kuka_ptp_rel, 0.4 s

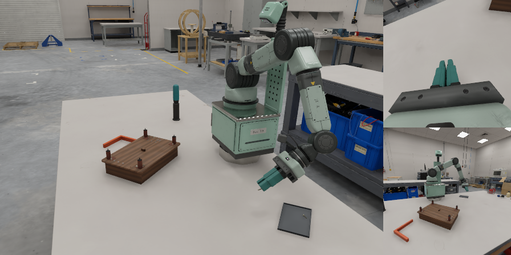R joints -88 57 3 97 -66 64 -26, 173 444 140, 79 -14 -60, -20 -98 -4, 7. Camera 673 1123 659, -33 -87 -37, -94 35 1

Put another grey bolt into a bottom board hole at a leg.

PTP_REL {A1 12.40, A2 -8.60, A3 1.50, A4 4.65, A5 9.71, A6 -6.30, A7 -0.06}
GRIP(0.1)
